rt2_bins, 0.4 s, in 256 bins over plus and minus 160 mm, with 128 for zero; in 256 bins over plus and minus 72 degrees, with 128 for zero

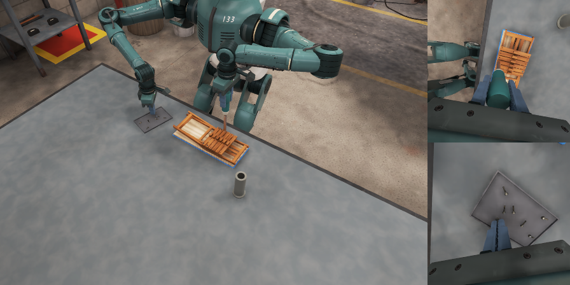R 394 -155 782, 0 0 -100, 84 54 0, 2. L 328 191 969, -1 1 -100, 100 1 -1, 34. Base. Camera 1038 621 1704, -53 -37 -76, -57 82 0

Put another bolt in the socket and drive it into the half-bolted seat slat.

0 128 128 140 128 128 128 255 128 128 126 128 128 128 255 128 128 128
